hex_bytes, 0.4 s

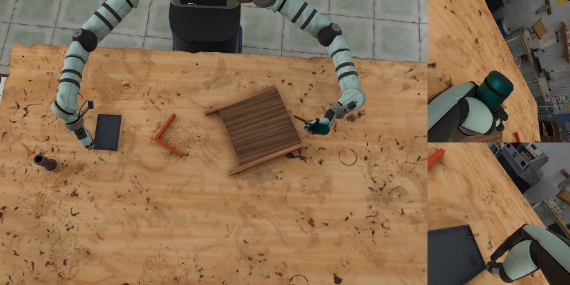R -462 1417 361, 0 100 0, 37 0 -93, 0, tips 13 31 103, 14 45 104, 5 37 58. L 338 1291 392, -98 -19 -9, 4 -60 80, 0, tips 10 -45 98, 16 -39 102, 4 -30 97. Base. Camera 1466, 1 97 25, 100 -1 0

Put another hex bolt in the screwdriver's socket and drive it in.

800800800800800800FFF800800800800800800800800800800800800800800800FFF8008008007FD8077FF800800800800800800
